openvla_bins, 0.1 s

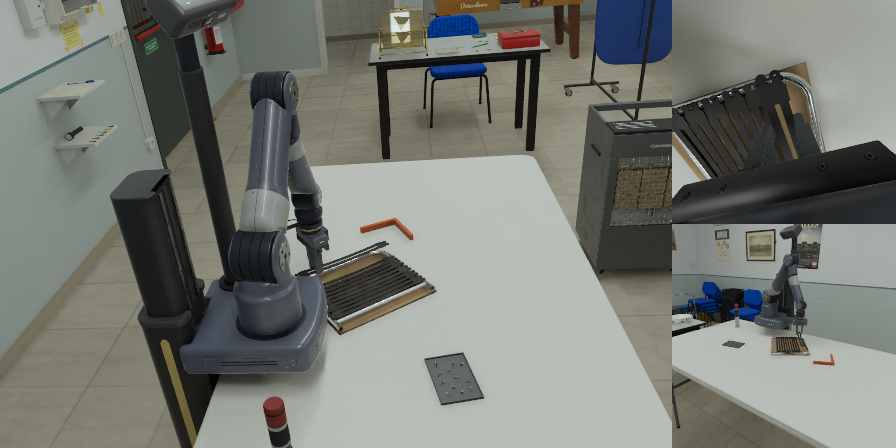R -57 121 1697, 10 88 47, -49 -37 79, 27. Base. Camera 986, -10 -87 -48

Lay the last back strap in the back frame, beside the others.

128 128 128 128 127 128 50 128 128 128
